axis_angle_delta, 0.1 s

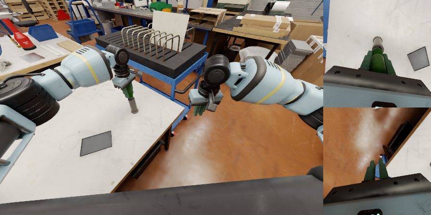R 473 -191 171, 0 0 -100, 0 100 0, 12. L 650 139 149, 0 0 -100, -87 50 0, 30. Base. Camera 190 -6 551, 65 -5 -76, -8 -100 0

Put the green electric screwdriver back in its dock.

right position: 0.0 0.0 0.0
left position: -0.1 0.0 0.0; gripper: 0.1
base: 0.0 0.0 0.0
